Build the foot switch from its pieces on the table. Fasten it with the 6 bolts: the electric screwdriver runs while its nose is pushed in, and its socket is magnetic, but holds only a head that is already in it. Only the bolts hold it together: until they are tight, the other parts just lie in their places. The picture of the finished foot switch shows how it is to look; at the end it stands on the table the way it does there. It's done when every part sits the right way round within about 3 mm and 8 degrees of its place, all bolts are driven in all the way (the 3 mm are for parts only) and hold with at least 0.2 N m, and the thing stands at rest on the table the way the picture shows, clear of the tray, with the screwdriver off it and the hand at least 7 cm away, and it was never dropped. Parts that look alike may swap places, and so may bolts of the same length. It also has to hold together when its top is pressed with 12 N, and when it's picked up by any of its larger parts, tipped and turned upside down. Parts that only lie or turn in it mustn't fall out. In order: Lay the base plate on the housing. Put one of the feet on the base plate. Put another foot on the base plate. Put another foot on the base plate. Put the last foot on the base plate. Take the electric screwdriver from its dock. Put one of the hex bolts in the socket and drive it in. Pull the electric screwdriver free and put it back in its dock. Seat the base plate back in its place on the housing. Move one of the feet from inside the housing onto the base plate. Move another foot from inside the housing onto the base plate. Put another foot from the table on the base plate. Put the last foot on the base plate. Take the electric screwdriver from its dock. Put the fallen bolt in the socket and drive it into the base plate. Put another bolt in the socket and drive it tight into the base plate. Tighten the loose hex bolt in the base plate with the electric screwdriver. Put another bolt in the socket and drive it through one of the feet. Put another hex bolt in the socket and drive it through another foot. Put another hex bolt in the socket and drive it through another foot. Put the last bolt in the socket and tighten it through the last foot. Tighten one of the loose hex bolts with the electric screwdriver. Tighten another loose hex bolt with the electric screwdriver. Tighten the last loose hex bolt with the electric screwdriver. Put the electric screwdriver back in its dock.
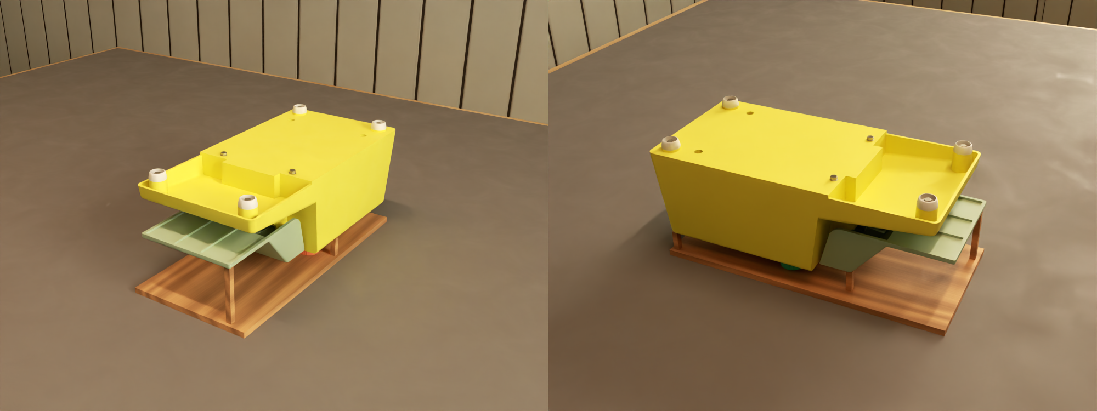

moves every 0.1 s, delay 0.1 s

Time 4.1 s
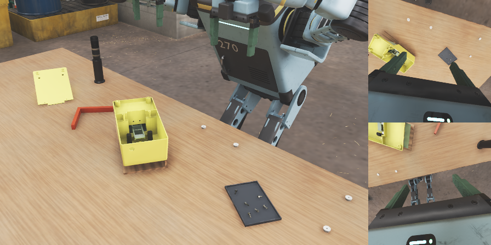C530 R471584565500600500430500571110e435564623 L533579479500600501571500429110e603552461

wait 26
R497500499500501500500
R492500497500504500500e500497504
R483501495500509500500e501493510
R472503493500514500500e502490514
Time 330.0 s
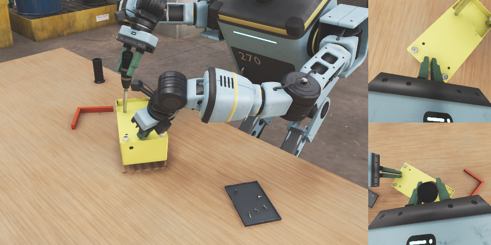C530 R458603497463583459420494560032e451581588 L473635462459582541572500570007e570599450

R507519504
hold
hold
hold
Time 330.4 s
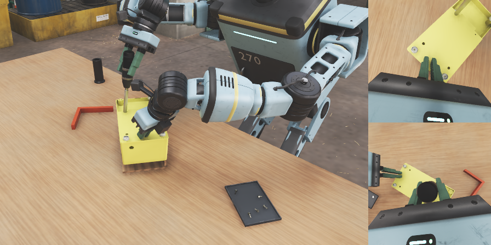C530 R458603498461582458421494560032e451582589 L473635462460582541572500570007e570599450

hold
hold
R507519503504499500500
R508519504503499501500
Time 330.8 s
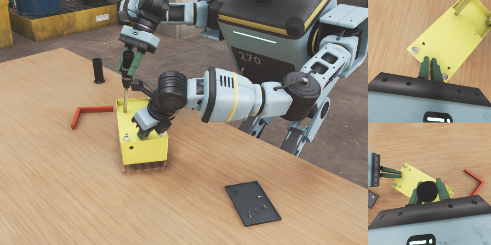C530 R458603498461582458421494561032e451582589 L473635462460582541572500570007e570599450

R508520504
R507521504
R507520503504498500500
hold
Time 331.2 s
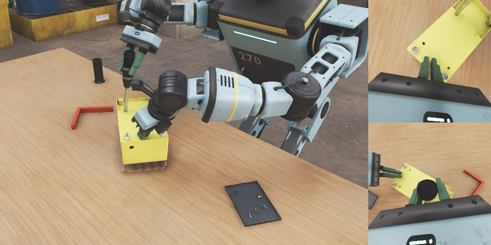C530 R459604499459581457421493561032e451582589 L472635462459582541572501570007e570599450

R504517501504499498500
hold
hold
hold
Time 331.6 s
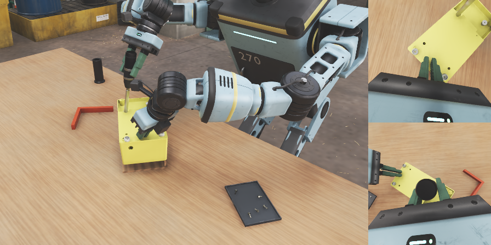C530 R460604499459580456421492560032e451582590 L472635462459582541571501570007e570599450

hold
hold
hold
R503516500
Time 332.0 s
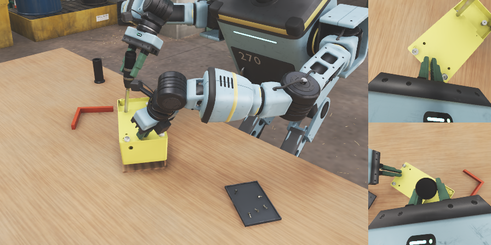C530 R460604499459580456421492560032e451582590 L472635462459582541571501570007e570600450

hold
hold
hold
hold
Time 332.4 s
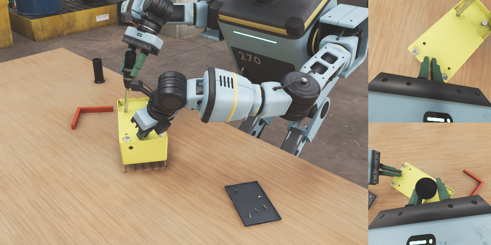C530 R460604499459580456421492560032e451582590 L472635462459582541571501570007e570599450

hold
hold
hold
hold
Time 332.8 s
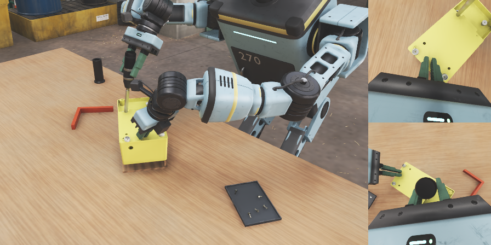C530 R460604499459580456421492560032e451582590 L472635462459582541571501570007e570599450

hold
hold
hold
hold
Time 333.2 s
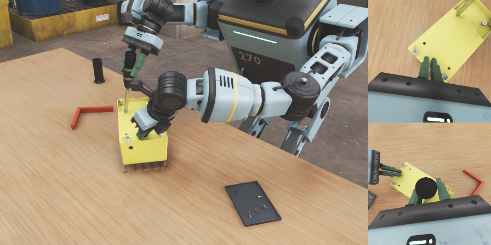C530 R460604499459580456421492560032e451582590 L472635462459582541571501570007e570599450

hold
hold
hold
hold
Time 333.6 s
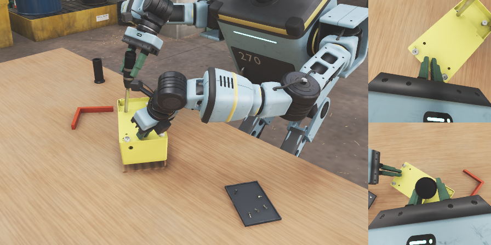C530 R460605499459580456421492560032e451582590 L472635462459582541571501570007e570600450

hold
hold
hold
hold
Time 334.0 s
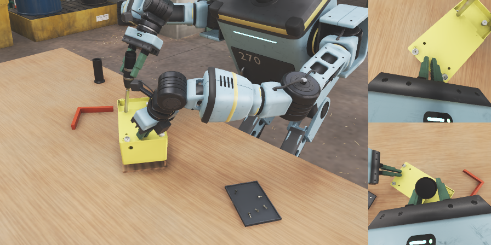C530 R460605499459580456421492560032e451582590 L472635462459582541571501570007e570600450

hold
hold
hold
hold
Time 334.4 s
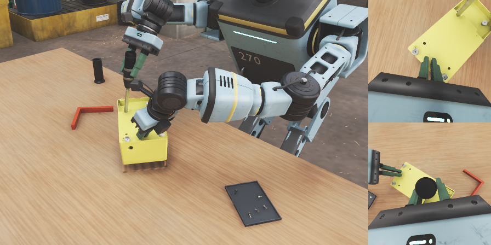C530 R460605499459580456421492560032e451582590 L472635462459582541571501570007e570600450

hold
hold
hold
hold
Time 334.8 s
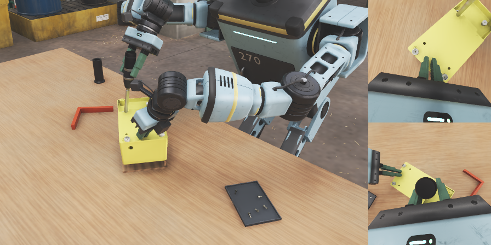C530 R460605499459580456421492560032e451582590 L472635462459582541571501570007e570600450

R502514499505499497500
R501513498505499496500
R500512498506499495500
R500510498506499495500
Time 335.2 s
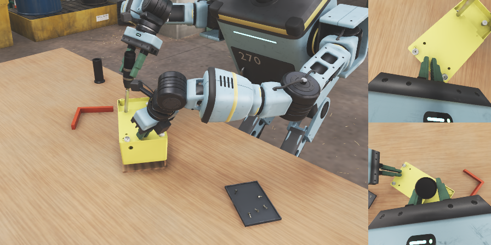C530 R459604499460581457420492560032e451582590 L472635462459582541571501570007e570600450

R500509498505499495500
R500508498505500495500
R499507498505500495500
R499506498505499495500
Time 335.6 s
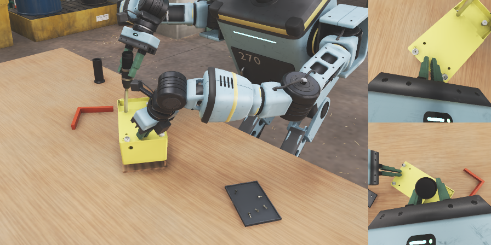C530 R458604498462583459420493560032e451582589 L472635462459582541571501570007e570600450

hold
R501507499504500496500
hold
hold
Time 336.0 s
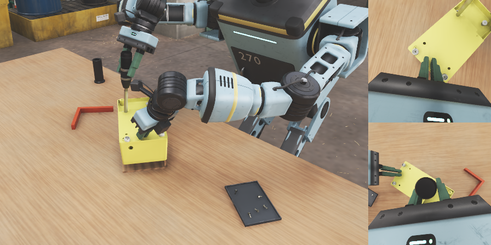C530 R458604498464584460420494560032e451582588 L472635462459582541571501570007e570599450

hold
hold
L500522498
L501521498
L501519498
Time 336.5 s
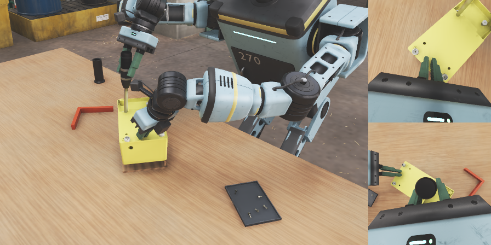C530 R458604498464584460420494560032e451581588 L472635462459582541571501570007e570599450

L500518498
L500517498
hold
hold
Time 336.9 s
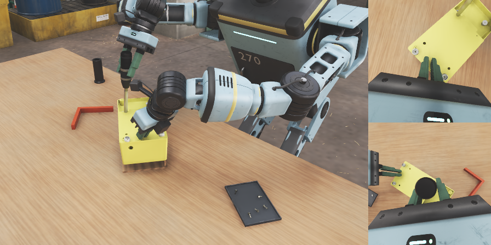C530 R458604498464584460420494560032e451581588 L472635462460582541571500570007e570599450

hold
hold
hold
hold
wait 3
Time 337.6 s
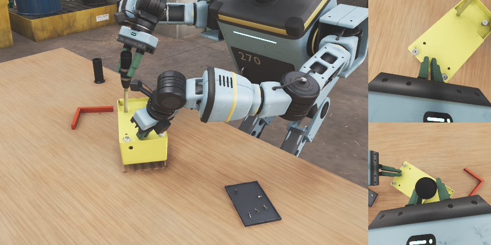C530 R458604498464584460420494560032e451581588 L472635462460582541571500570007e570599450

hold
hold
hold
hold
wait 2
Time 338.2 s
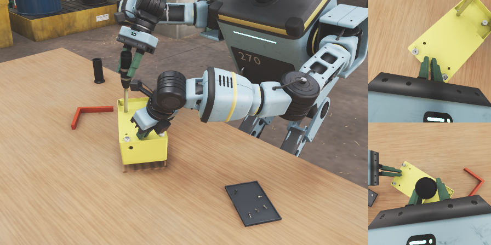C530 R458604498464584460420494560032e451581588 L472635462460582541571500570007e570599450

hold
hold
hold
hold
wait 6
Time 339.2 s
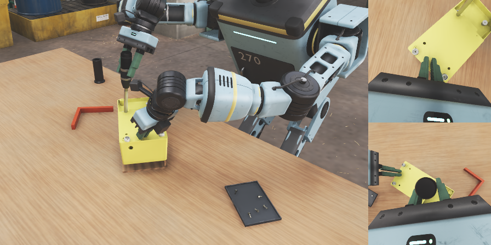C530 R458604498464584460420494560032e451581588 L472635462460582541571500570007e570599450

hold
hold
hold
hold
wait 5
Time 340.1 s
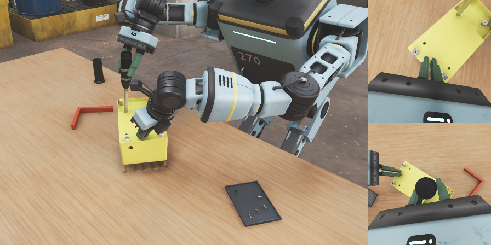C530 R458604498464584460420494560032e451581588 L472635462460582541571500570007e570599450

hold
hold
hold
hold
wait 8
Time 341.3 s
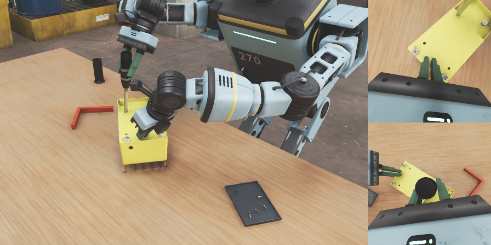C530 R458604498464584460420494560032e451581588 L472635462460582541571500570007e570599450

hold
hold
hold
hold
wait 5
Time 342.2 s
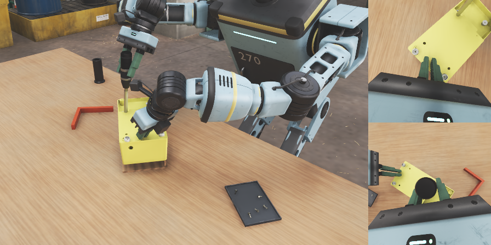C530 R458604498464584460420494560032e451581588 L472635462460582541571500570007e570599450

hold
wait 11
R501506500
R501505499
R501504499
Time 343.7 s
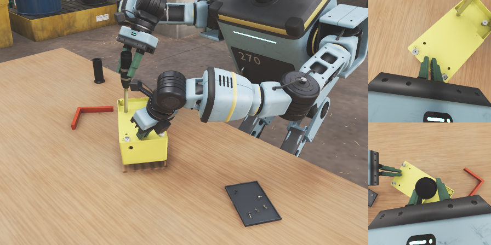C530 R458604498464584460420494560032e451581588 L472635462460582541571500570007e570599450

hold
hold
hold
hold
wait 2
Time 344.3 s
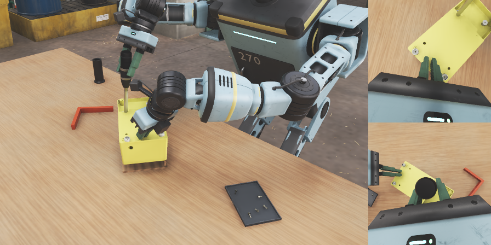C530 R458604497464585461420494560032e452581587 L472635462460582541571500570007e570599450

hold
hold
hold
hold
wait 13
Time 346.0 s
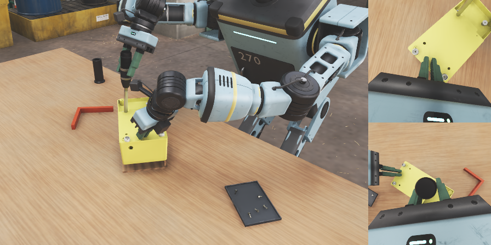C530 R458604497464585461420494560032e452581587 L472635462460582541571500570007e570599450

hold
hold
hold
hold
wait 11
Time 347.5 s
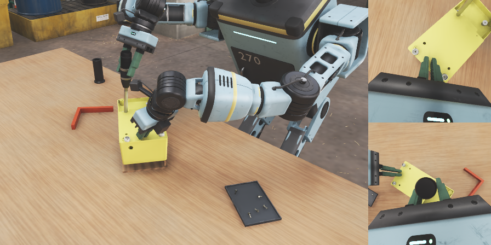C530 R458604497464585461420494560032e452581587 L472635462460582541571500570007e570599450

hold
hold
hold
hold
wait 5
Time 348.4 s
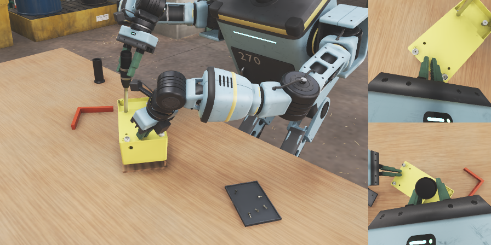C530 R458604497464585461420494560032e452581587 L472635462460582541571500570007e570599450

hold
hold
hold
hold
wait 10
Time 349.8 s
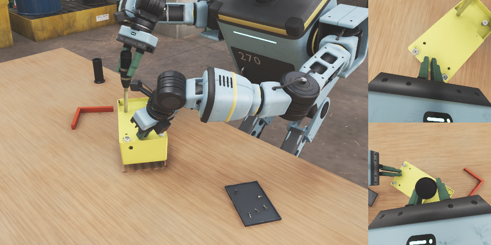C530 R458604497464585461420494560032e452581587 L472635462460582541571500570007e570599450

hold
hold
hold
hold
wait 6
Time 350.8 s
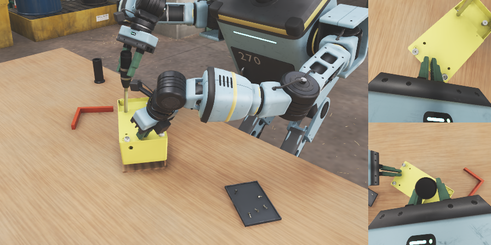C530 R458604497464585461420494560032e452581587 L472635462460582541571500570007e570599450

hold
hold
hold
hold
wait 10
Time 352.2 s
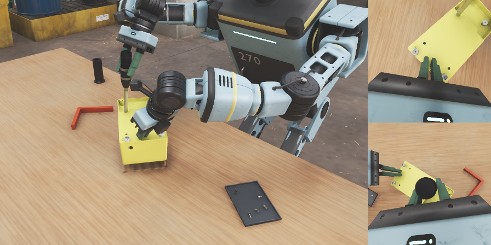C530 R458604497464585461420494560032e452581587 L472635462460582541571500570007e570599450

hold
hold
hold
hold
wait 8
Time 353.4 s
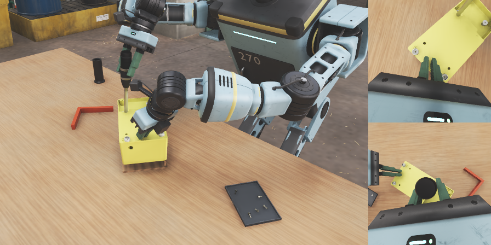C530 R458604497464585461420494560032e452581587 L472635462460582541571500570007e570599450

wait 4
R500503500502500498500
R500500500500500500500
R500500500
R500500499500500500528
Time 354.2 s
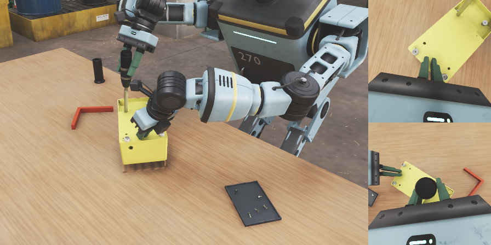C530 R458603498464584460420494560032e451581588 L472635462460582541571500570007e570599450

hold
hold
hold
hold
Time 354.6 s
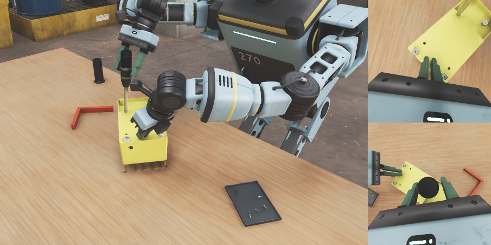C530 R458603498464584460420494560060e451581588 L472635462460582541571501570007e570599450

hold
hold
hold
hold
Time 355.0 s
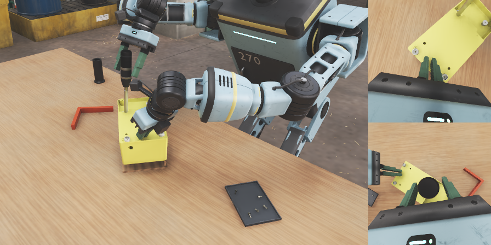C530 R458603498464584460420494560060e451581588 L472635462460582541571501570007e570599450

hold
hold
hold
R498501498501498499500
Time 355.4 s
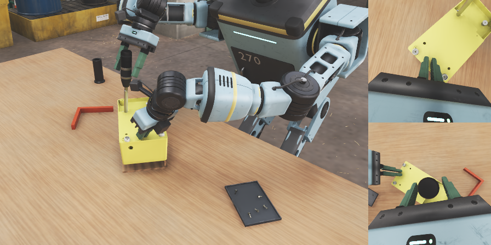C530 R458603498464584460420494560060e452581588 L472635462460582541571501570007e570599450

R498501498501496499500 L501515498
R498499498502493499500 L501513498
R499498498504490499500 L501511498
R499496498504487499500 L501509498
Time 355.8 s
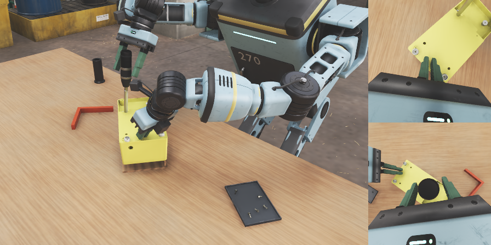C530 R458603498467585460417494555060e451581588 L472635462460582540571500570007e570599450

R500496498504486499500 L501506498
R499496498504486499500 L501505498
R500496498505485499500 L501504498
R500496499505485499500
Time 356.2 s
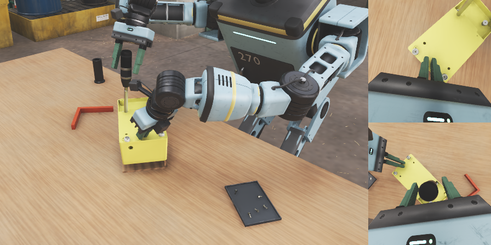C530 R458601497476588459407492536060e451580589 L472635462460583540571500570007e570599450

R501496499504486499500
R501495499504486499500
R500495499504487498500
R500497499504490499500
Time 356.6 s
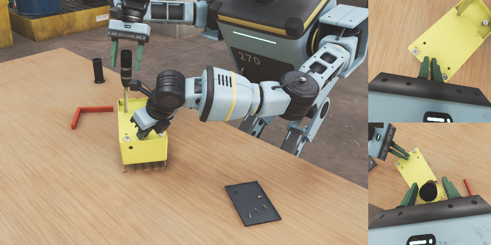C530 R458599497486591462401492514060e452579587 L472635462461583540571500570007e570599450

R500499499503493499500
R500500499501496500500
hold
hold
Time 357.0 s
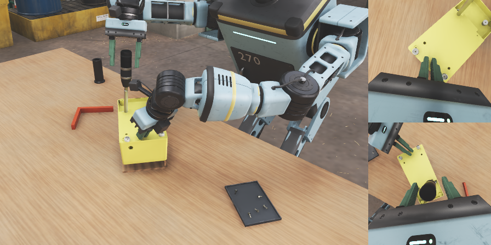C530 R459598497492593464400493503060e452578586 L472635462461583540571500570007e570599450

hold
hold
hold
hold
